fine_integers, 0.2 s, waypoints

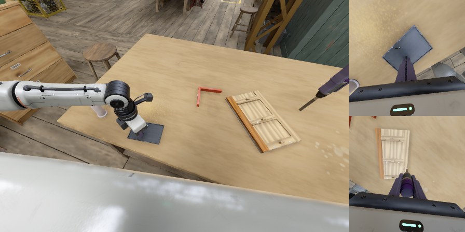R 518 -464 232, 0 -1 -100, 32 -95 0, 29. L 355 197 15, 0 0 -100, -61 -79 0, 2. Base. Camera 140 10 530, 54 8 -84, 14 -99 0
51765,-46440,23165,30960,5024,-45,2939,35499,19695,1503,-29710,10195,-42,192,0,0,0

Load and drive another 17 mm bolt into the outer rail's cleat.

51759,-46418,23261,30957,5023,-45,0,35527,19767,1407,-29698,10183,-69,41,3,4,4
